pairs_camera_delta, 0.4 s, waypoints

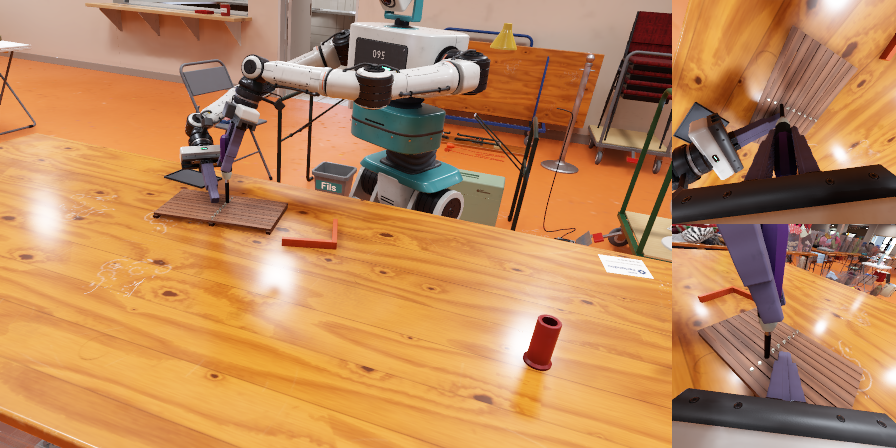R -329 -73 1317, 32 83 -45, -91 12 -41, 0. L -292 -156 1276, -38 89 27, 43 43 -80, 27. Base. Camera 570, 7 -89 -44

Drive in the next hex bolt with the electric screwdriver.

R: position x=+0 y=+2 z=+2 rotation rx=+0.4 ry=+0.0 rz=-0.1 grip=+1 | L: position x=+0 y=+5 z=+3 rotation rx=+0.2 ry=+0.1 rz=-0.1 grip=-27 | base forward=+0 left=+0 turn_left=+0.0
